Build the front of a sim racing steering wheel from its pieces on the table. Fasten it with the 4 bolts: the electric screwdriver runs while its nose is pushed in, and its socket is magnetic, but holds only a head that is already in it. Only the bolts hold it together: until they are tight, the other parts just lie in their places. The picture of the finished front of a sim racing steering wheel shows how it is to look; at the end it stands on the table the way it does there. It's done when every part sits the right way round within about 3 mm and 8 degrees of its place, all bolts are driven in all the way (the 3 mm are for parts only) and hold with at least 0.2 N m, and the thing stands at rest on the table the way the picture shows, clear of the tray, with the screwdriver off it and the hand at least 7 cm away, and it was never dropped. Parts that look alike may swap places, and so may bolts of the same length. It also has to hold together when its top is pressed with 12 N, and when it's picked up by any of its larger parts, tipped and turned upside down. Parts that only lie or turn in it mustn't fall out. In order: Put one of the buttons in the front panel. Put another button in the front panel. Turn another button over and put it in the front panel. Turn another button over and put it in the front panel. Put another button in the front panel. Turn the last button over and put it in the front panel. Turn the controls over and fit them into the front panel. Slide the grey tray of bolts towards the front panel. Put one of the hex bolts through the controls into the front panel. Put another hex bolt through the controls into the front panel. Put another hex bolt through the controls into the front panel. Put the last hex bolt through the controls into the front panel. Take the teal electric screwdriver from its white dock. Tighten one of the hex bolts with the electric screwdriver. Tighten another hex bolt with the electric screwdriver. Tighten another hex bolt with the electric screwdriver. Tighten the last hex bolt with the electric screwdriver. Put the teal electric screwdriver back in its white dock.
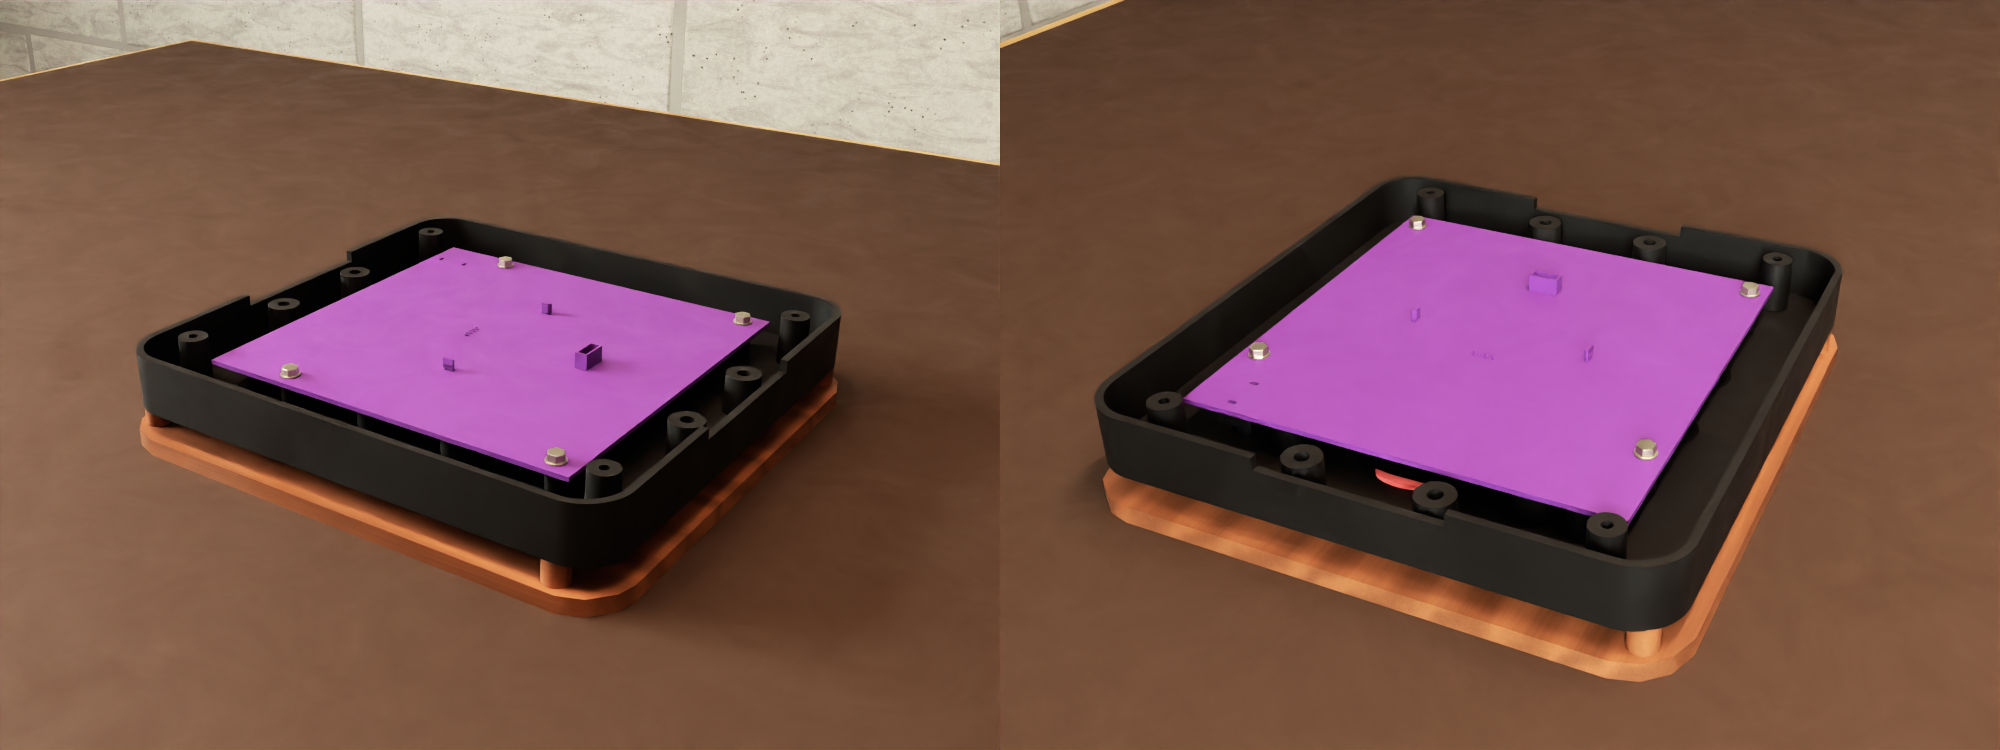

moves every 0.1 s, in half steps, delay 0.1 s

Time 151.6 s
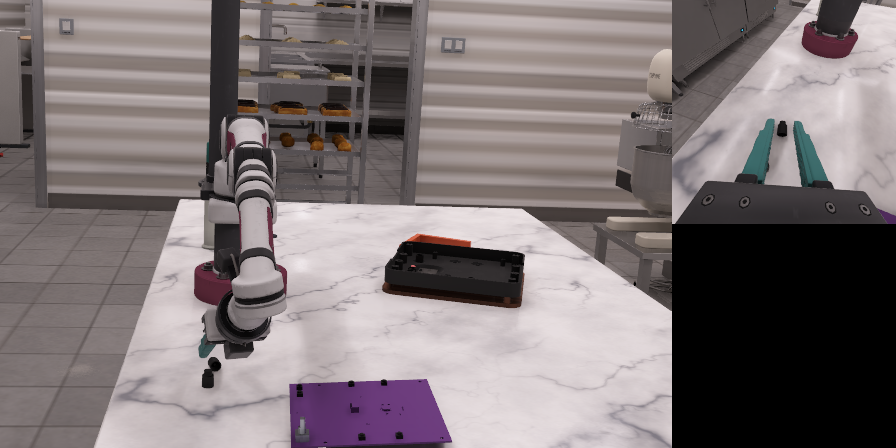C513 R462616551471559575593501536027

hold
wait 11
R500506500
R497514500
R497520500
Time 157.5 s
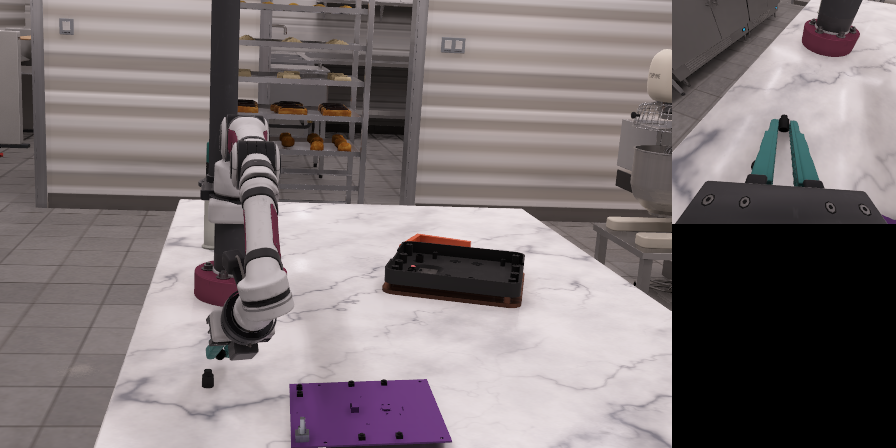C513 R463616552469559574593502537015

R551458530488498511500
R564454538484498512500
R572454550480498514500
R575454555479498515500
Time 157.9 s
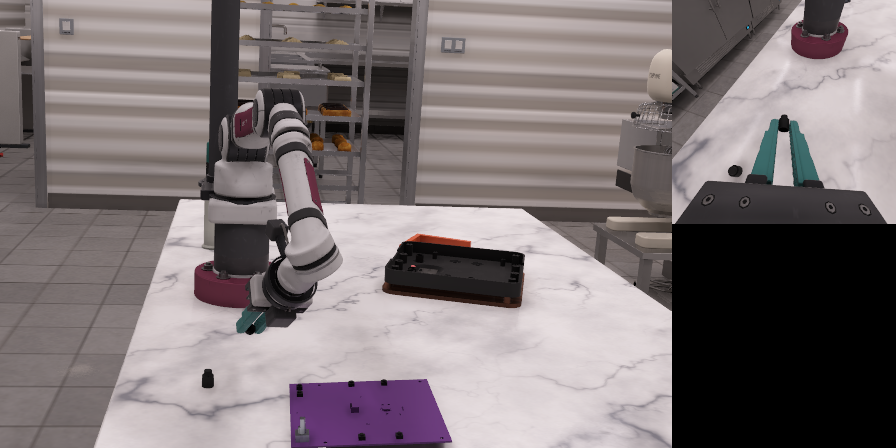C513 R474608559463564567591514538015

R577462561476496514500
R579472564475496513500
R578484565474496511500
R577490564471498511500
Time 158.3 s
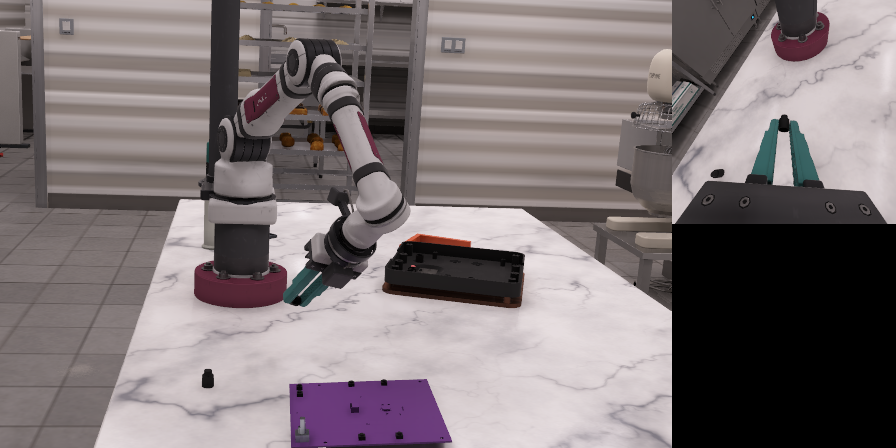C513 R490601571453571553588531537015

R578494565467496509500
R578498570465496505500
R575500572465496503500
R573500573466496500500
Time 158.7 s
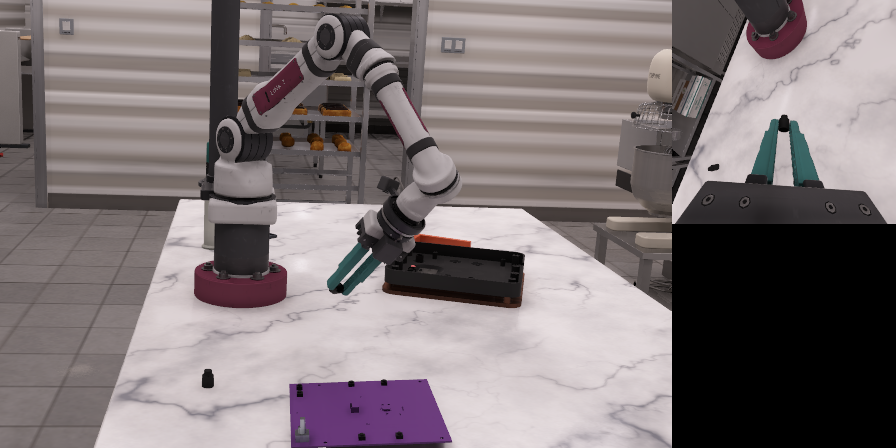C513 R507601585447578532584545531015

R575498575464496498500
R574498577465496495500
R574500580465496493500
R572502579466496490500
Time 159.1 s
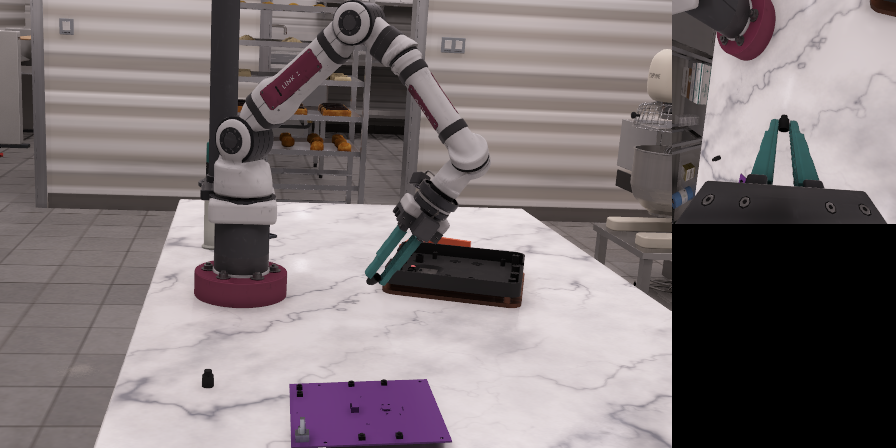C513 R522600601447584508584551521015

R571500580468494489500
R569498581471494486500
R566498583471496484500
R564500587473496482500
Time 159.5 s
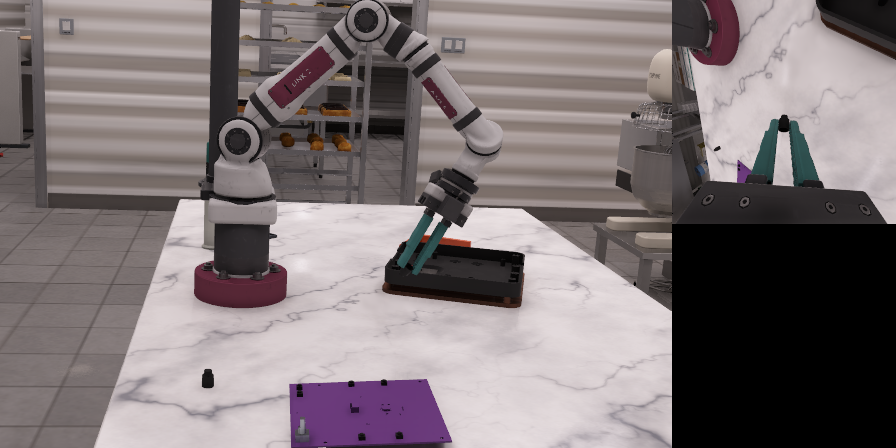C513 R537600618454588485587548513015

R561502589475496481500
R558504589479494481500
R553504592481494479500
R552502598481496479500
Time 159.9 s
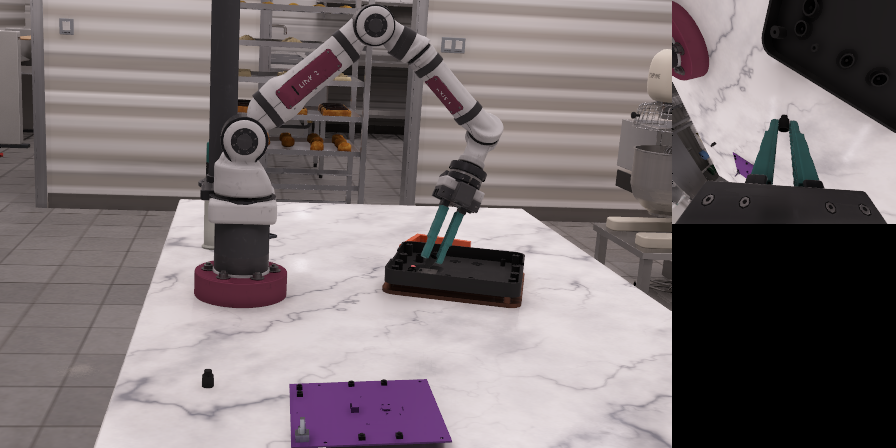C513 R549601636466588467592538508015

R551502601482496478500
R549506600483496480500
R543510599486496480500
R539514597488496479500
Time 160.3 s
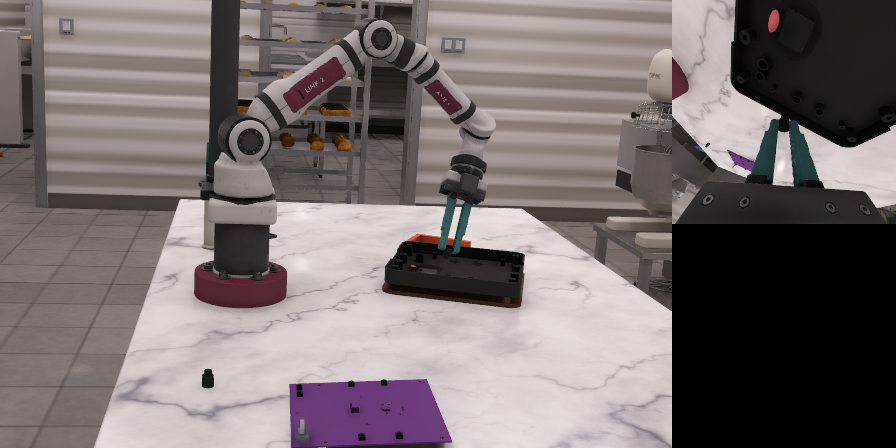C513 R559602657479587455596526505015

R535518598489494478500
R527520598489494478500
R523524602491496480500
R518528605492496479500
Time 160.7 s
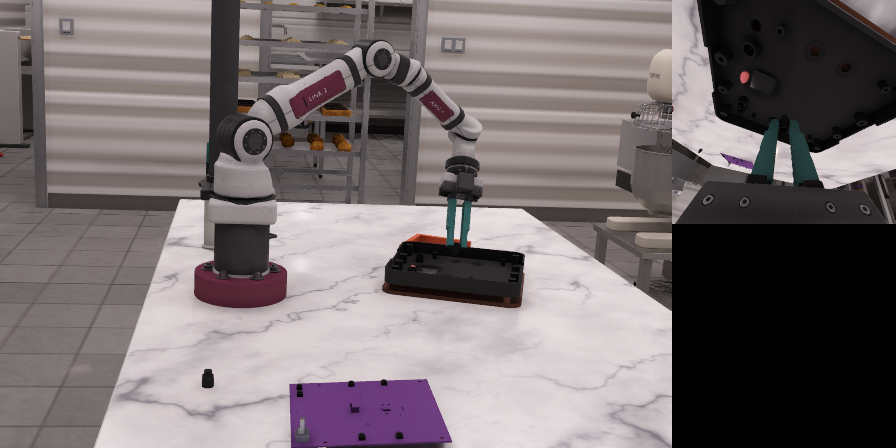C513 R565605677493584447599512507015

R514530593495496482500
R510530574496496483500
R508526546
R505520521
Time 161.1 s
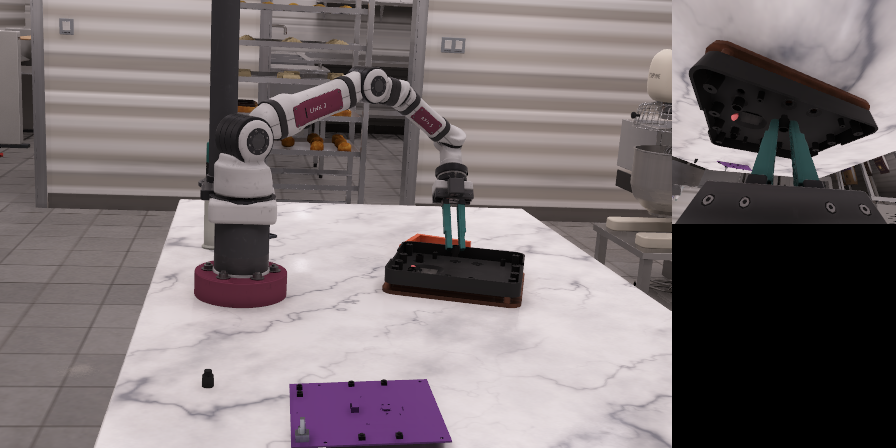C513 R567611694504582443600501508015

R503512508
hold
hold
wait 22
R500504500
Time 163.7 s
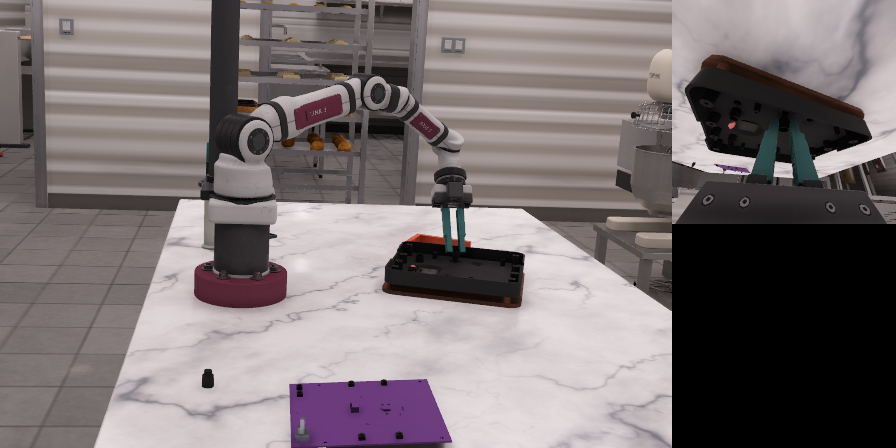C513 R568613696505582443600500508015

R503508500
R503508500
R501506502
R500504500
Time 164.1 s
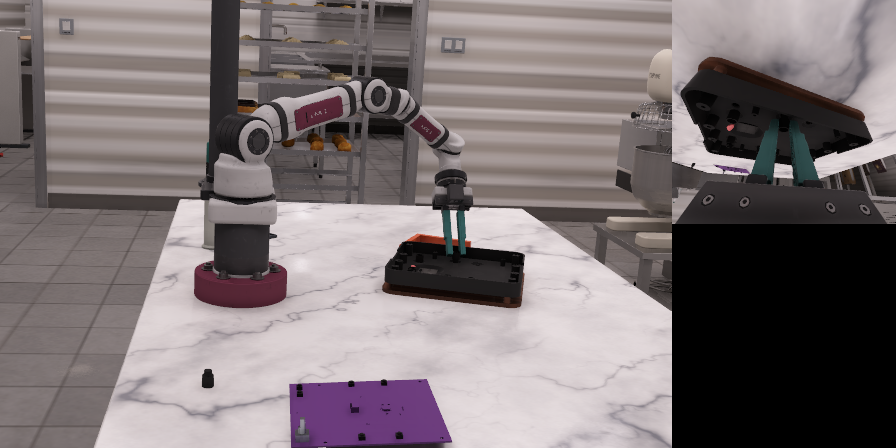C513 R568614696505582443600500508015

R500504500
R500506500
R500508500
R500500500
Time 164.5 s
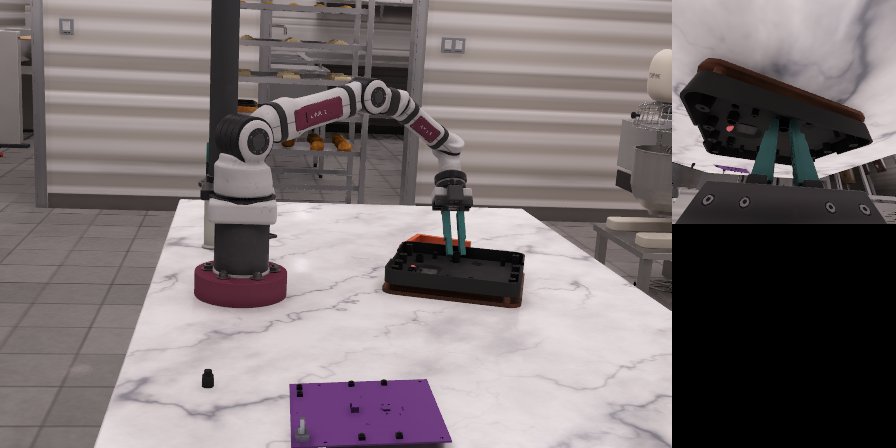C513 R568615696505582442600500508015

hold
hold
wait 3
R500496500
R500494500
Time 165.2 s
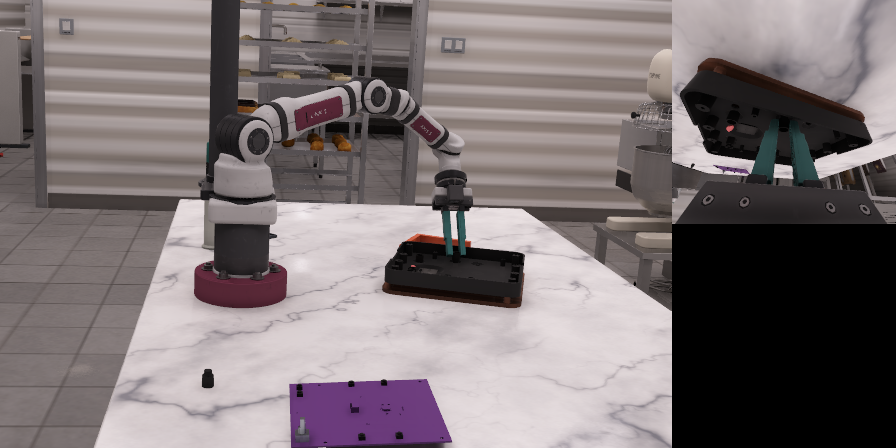C513 R568615696505582443600500508015

R500494500
hold
hold
hold
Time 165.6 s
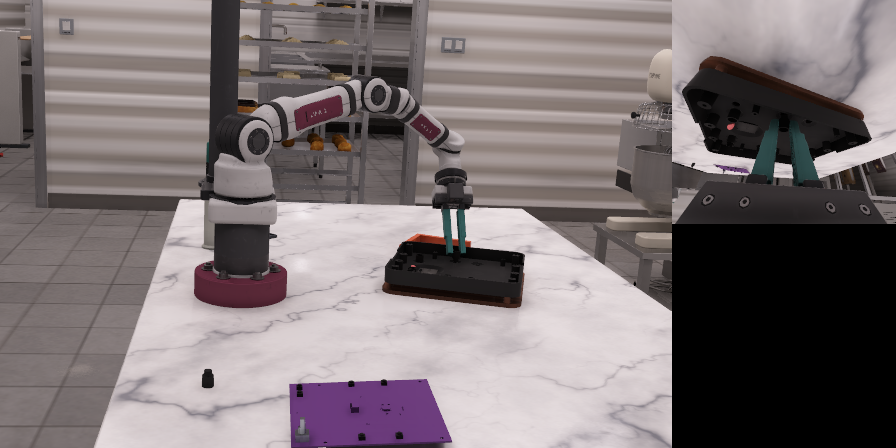C513 R568614696505582443600500508015

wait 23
R500502500
R500504500502500499500
R498506501
hold
R500504500
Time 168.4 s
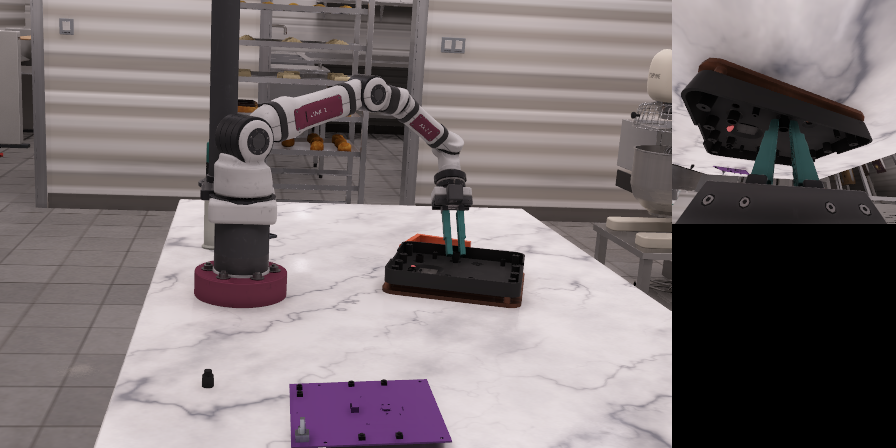C513 R568614696505582443600499508015

R500504500
R500506500
hold
R500504500
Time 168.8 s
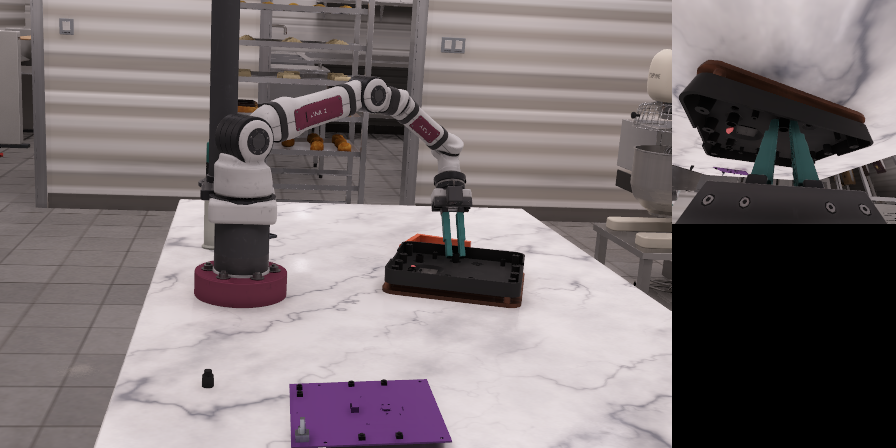C513 R568615696505582444600499509015

R500506500
hold
hold
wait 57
R500500500500500500514
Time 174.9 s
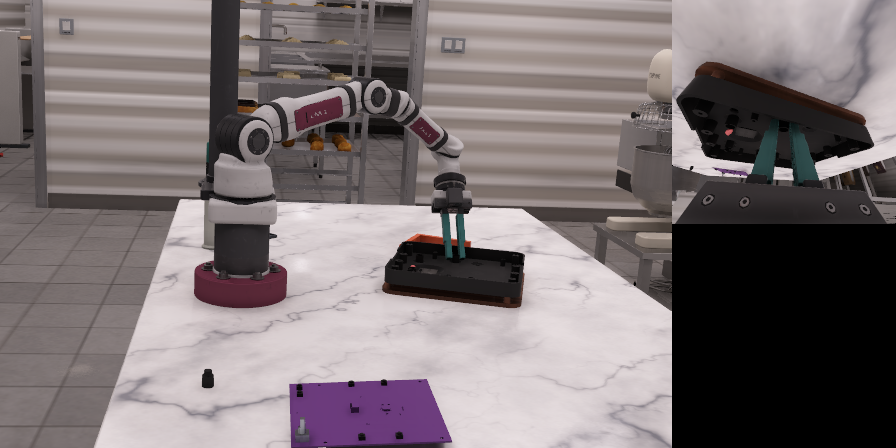C513 R568616696505582444600499509015

R500500500500500500507
hold
hold
hold
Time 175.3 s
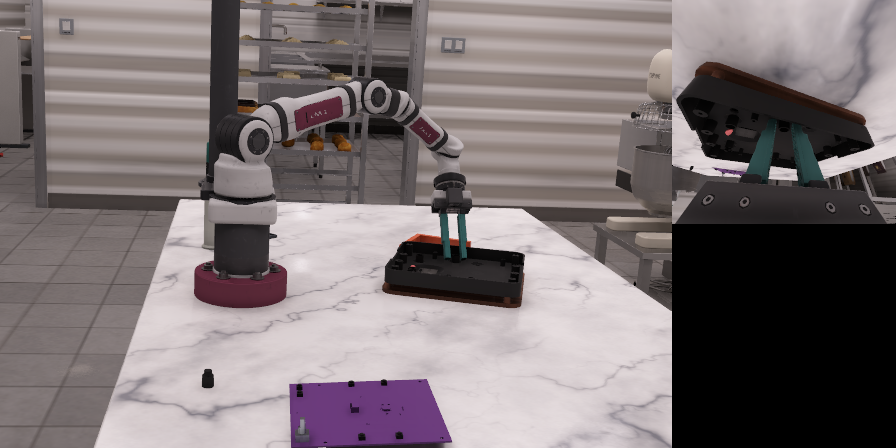C513 R568616696505582444600499509022

R500490500
R500478500
R497472482500502500500
R496476459498506501505
R490474431498512501500
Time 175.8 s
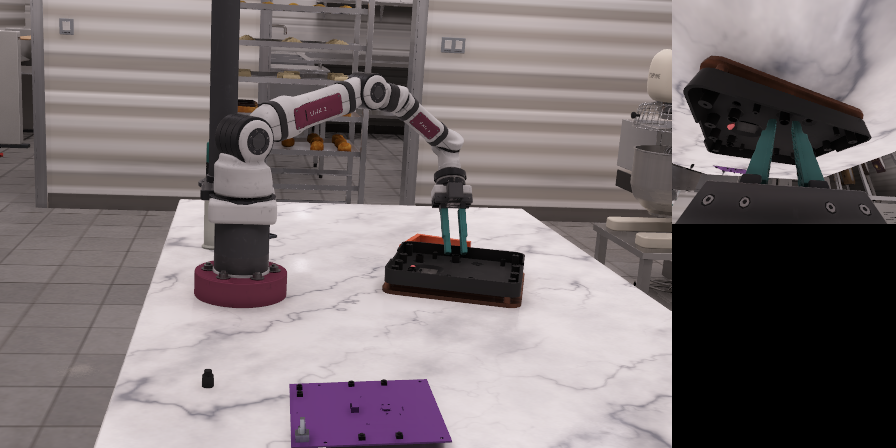C513 R568613695505582444600499508022

R483468409497516502500
R475468395497518502500
R473472392497520502500
R470476391497520502500
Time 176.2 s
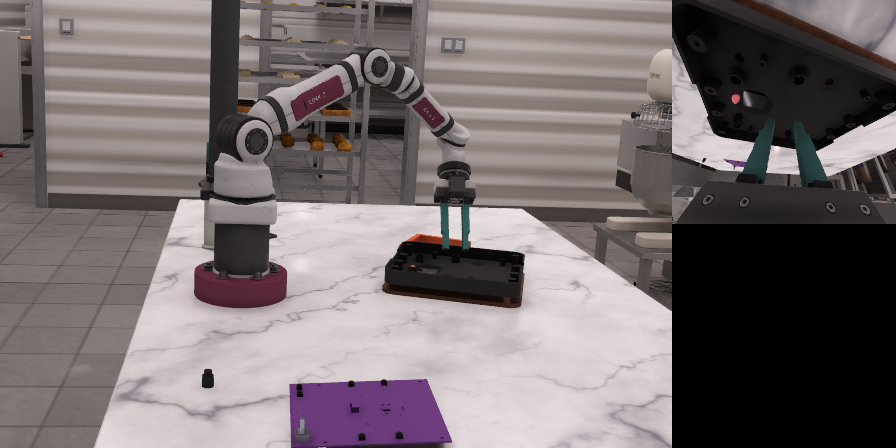C513 R565607678499582443600500499027

R465478395495522503500
R459482397495522503500
R456486396495524503500
R454490396495524503500
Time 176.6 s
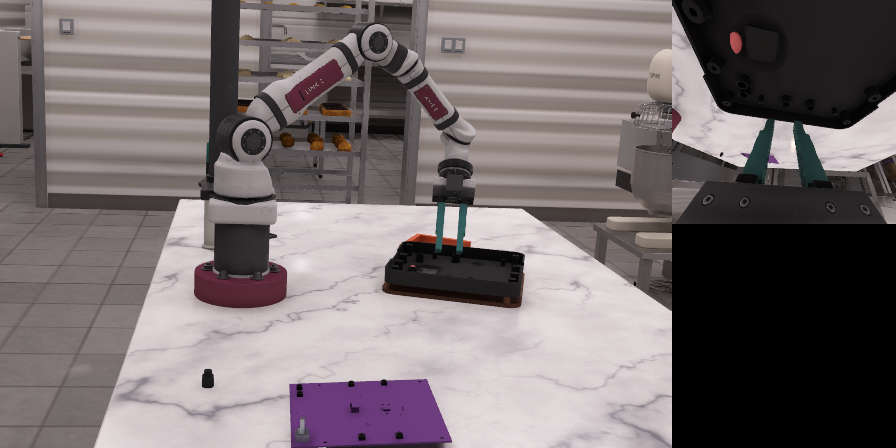C513 R558603656490581442599501484027

R450494398495524503500
R447498400495526503500
R444498403495528503500
R441498402495528503500
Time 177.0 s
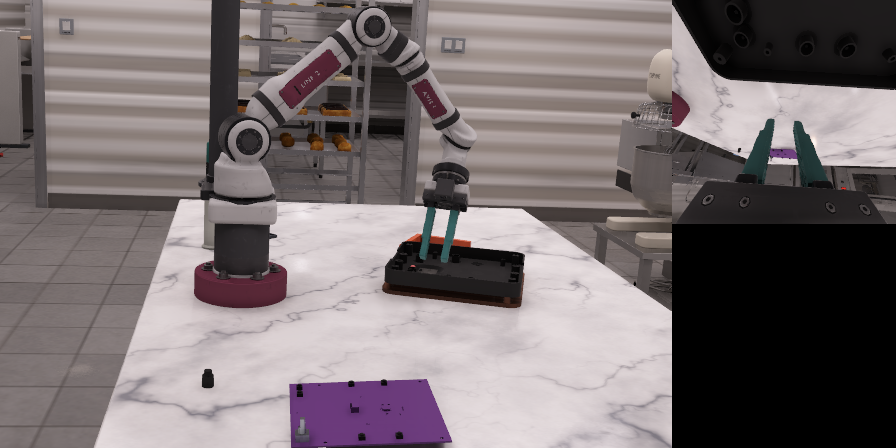C513 R547601635478580444594503467027

R439498403495528503500
R436498403493532505500
R433496405493532505500
R433496408493532505500
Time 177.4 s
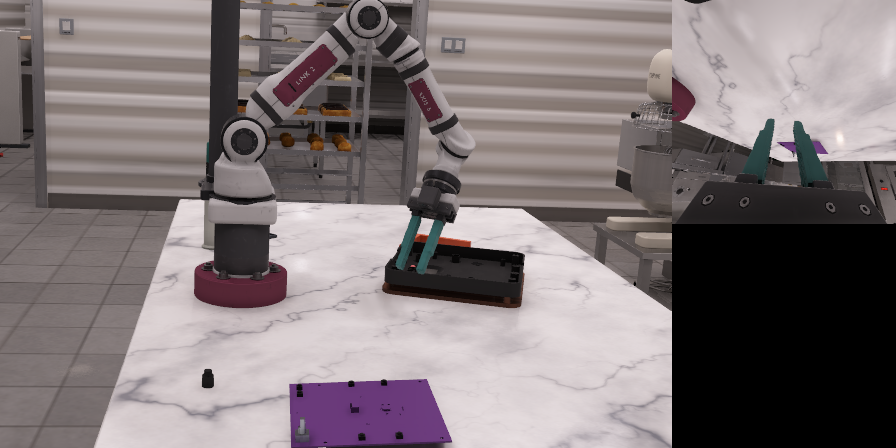C513 R535601615465578448586504448027

R434498410495532503500
R435500411495532503500
R434498410493532505500
R432498411493532505500
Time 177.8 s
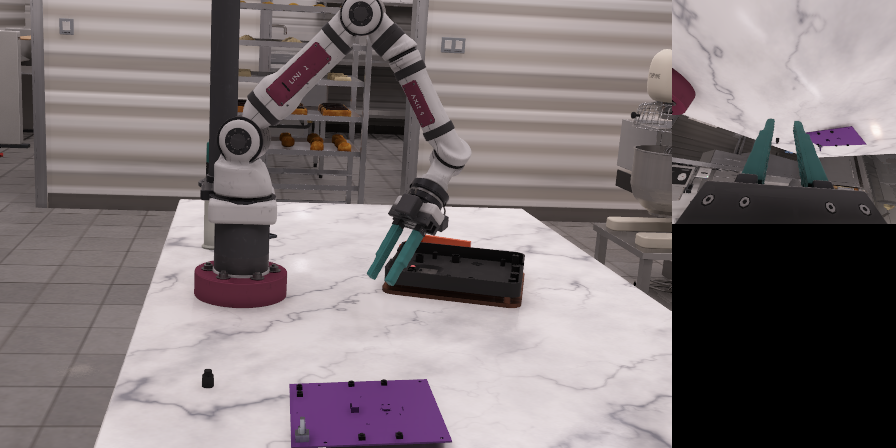C513 R521601596452576456571504430027

R432498414493532505500
R429498413495530503500
R428498411495528503500
R426500413493528505500
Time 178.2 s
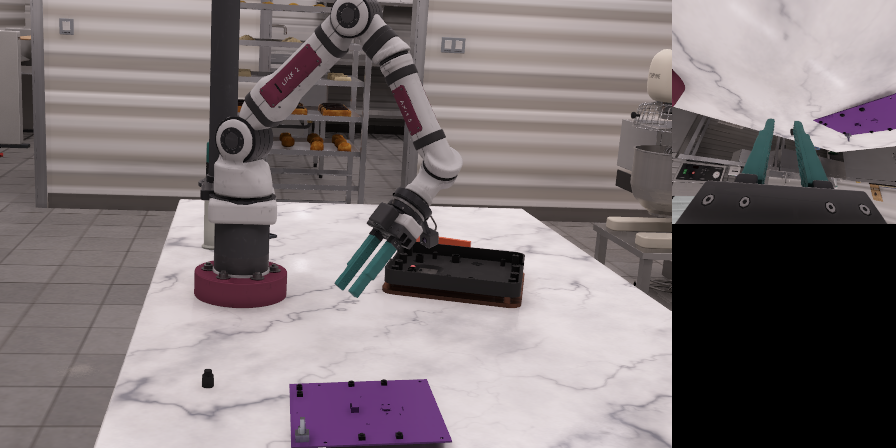C513 R506600578441574467553504415027

R426504415495526506500
R425510418496526505500
R424516419495524503500
R421522423495522503500
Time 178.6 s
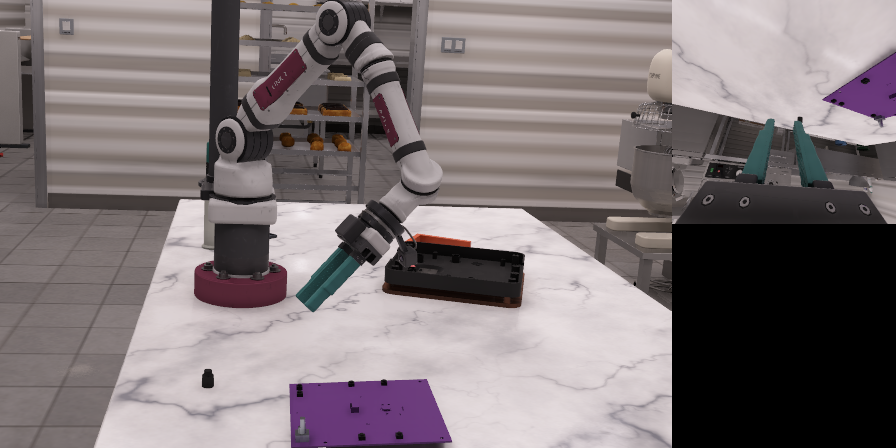C513 R490601561434572478535504406027

R418526428495522503500
R414530431495520503500
R417536434495518503500
R427538441495516503500
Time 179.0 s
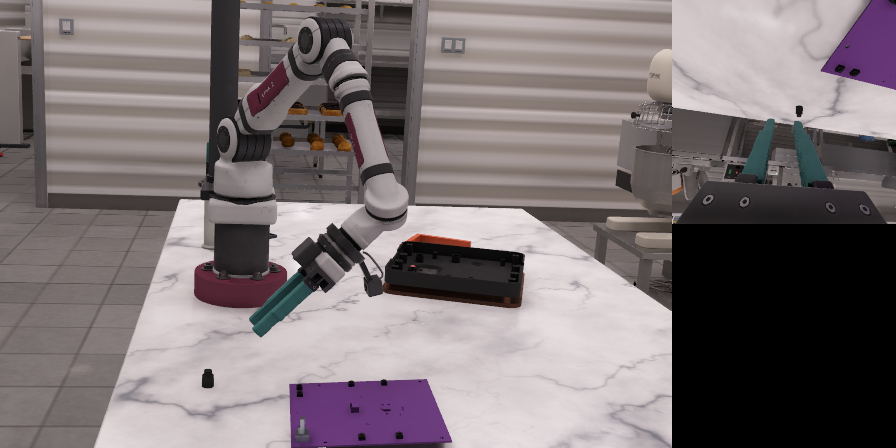C513 R473607546429570488518502402027

R441538454496512501500
R462532470496506501500
R484526484498502501500
R495516493
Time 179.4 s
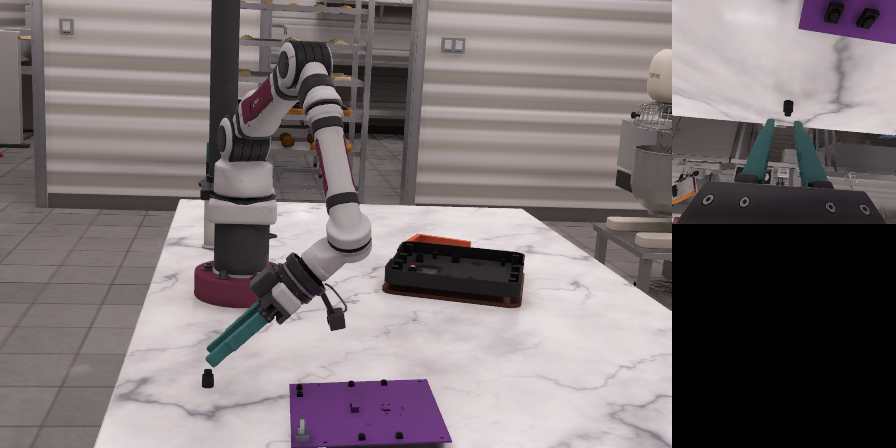C513 R461614537428569494509501400027

hold
hold
hold
hold
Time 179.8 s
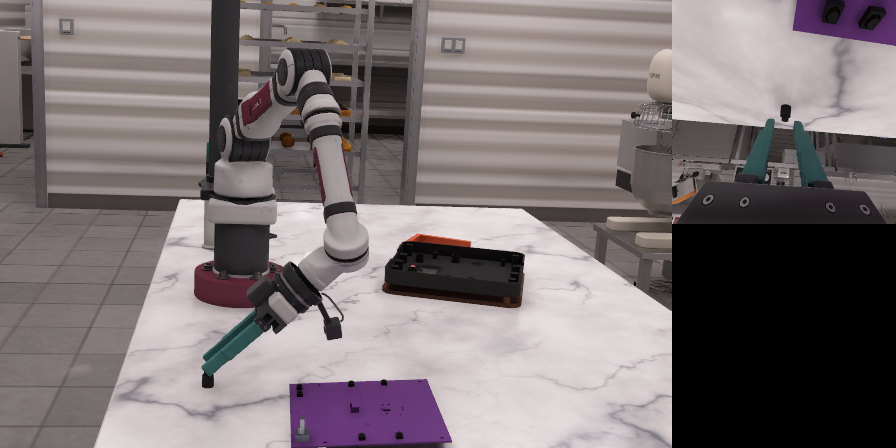C513 R460616536428569494509500400027

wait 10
R502506499
R502516499499500498500
R502522499
R500522500
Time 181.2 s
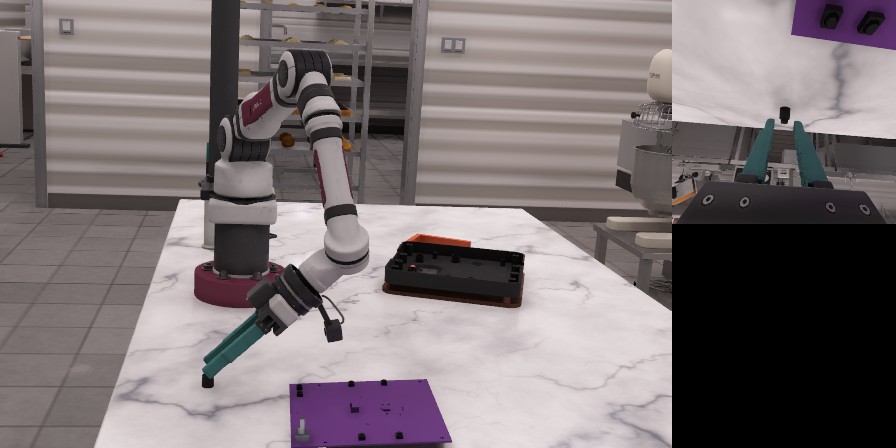C513 R460617536428569494509500400027

R502516499
R500512500500500500483
R500506500
hold
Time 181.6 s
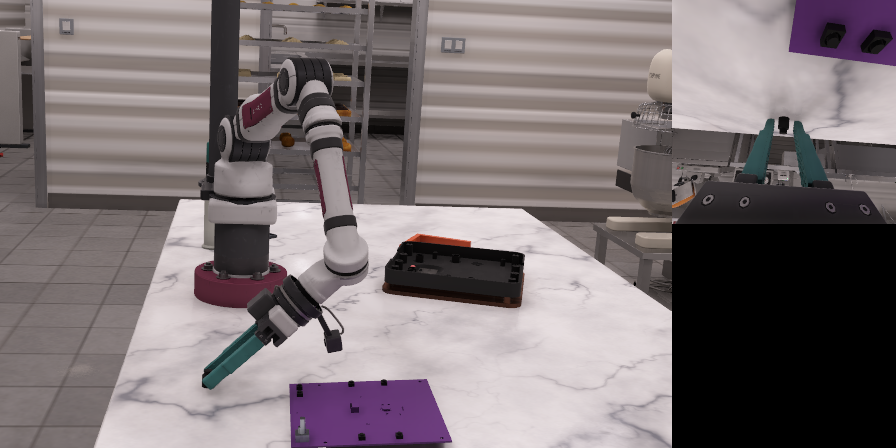C513 R460621536428569494509500400027

hold
hold
hold
R500500500500500500494
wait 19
R500496500
R500484500
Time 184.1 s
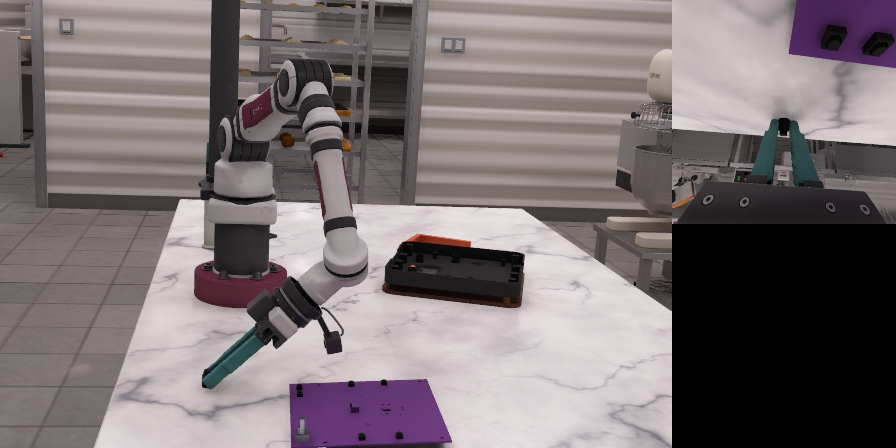C513 R460621536428569494509500400015

R505476504502500496500
R519476509504498488500
R532476514505496479500
R546474517509496471500
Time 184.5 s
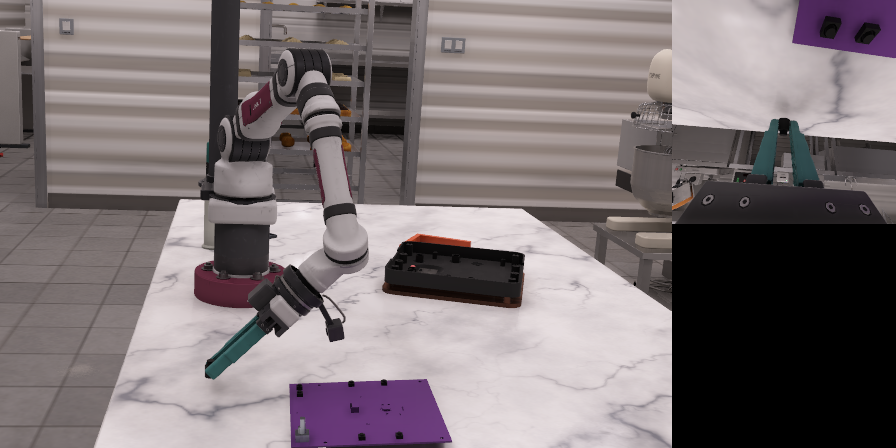C513 R462617537431572494510500400015

R553476519512496465500
R556482524512494462500
R556490524511494460500
R556496524511494460500
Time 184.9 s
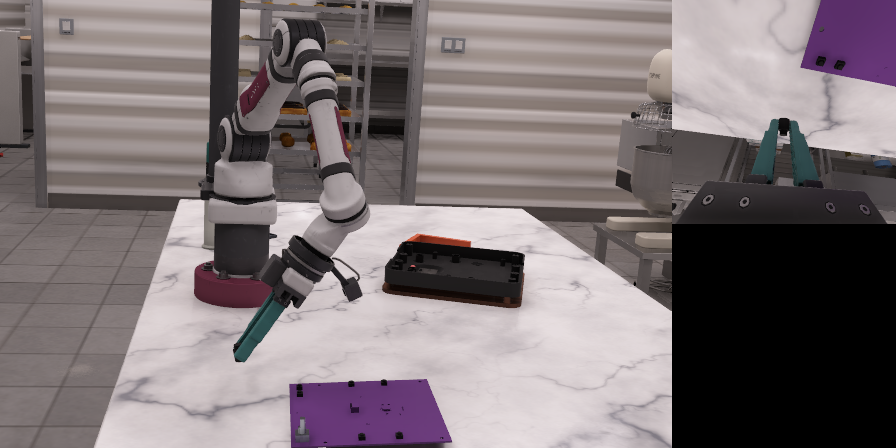C513 R472613541449586496515504401015

R554498525513494459500
R554498525513494459500
R553500524511494460500
R554500521511494460500
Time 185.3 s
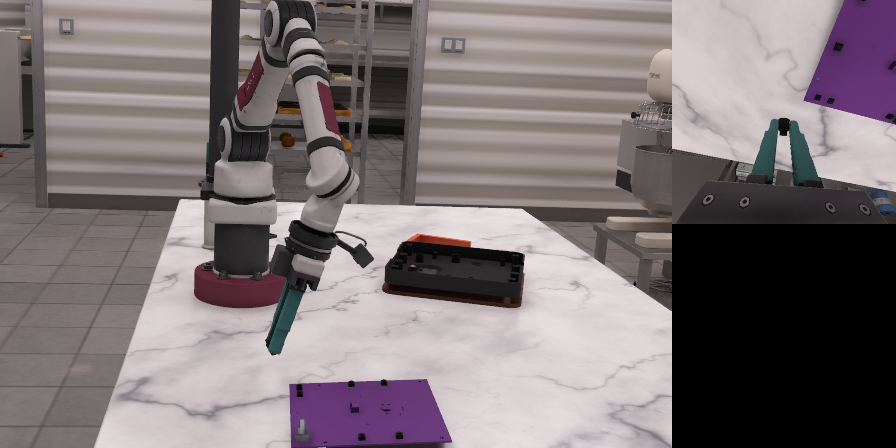C513 R484612546475597502521507402015

R552500522513494459500
R552500522513494459500
R553502524511494460500
R553500524511494460500
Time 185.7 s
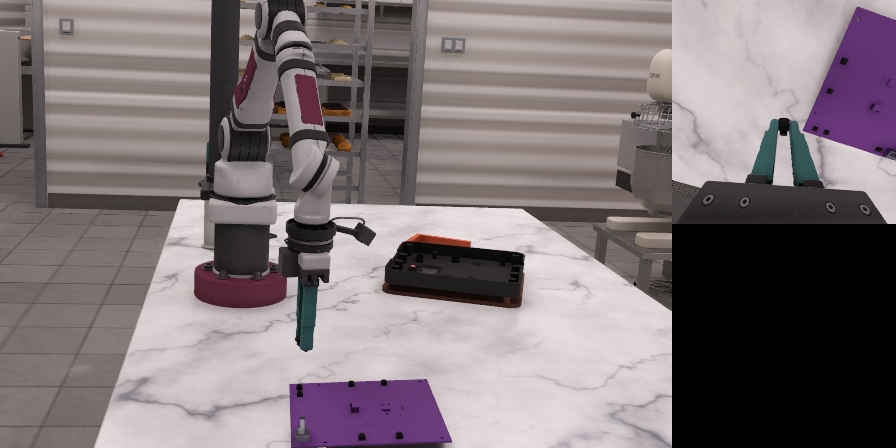C513 R495612551502600509527508404015

R553500524511494460500
R552500522511494460500
R552500522511494460500
R552502522513492459500
